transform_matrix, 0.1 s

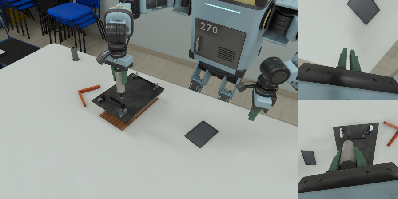R 599 -187 266, 0 0 -100, 17 -98 0, 33. L 398 323 231, 0 0 -100, -94 -35 0, 9. Base. Camera 1107 371 826, -59 -46 -67, -63 77 3
right matrix: 0.985 0.175 0.002 0.599 0.175 -0.985 -0.001 -0.187 0.001 0.001 -1.000 0.266; gripper: 0.033
left matrix: 0.345 -0.938 -0.001 0.398 -0.938 -0.345 -0.002 0.323 0.001 0.001 -1.000 0.231; gripper: 0.009
base: 0.000 0.000 0.000

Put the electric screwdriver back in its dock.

right matrix: 0.981 0.192 0.002 0.598 0.192 -0.981 -0.001 -0.188 0.001 0.001 -1.000 0.266; gripper: 0.001
left matrix: 0.345 -0.938 0.005 0.398 -0.938 -0.345 0.005 0.323 -0.003 -0.007 -1.000 0.230; gripper: 0.010
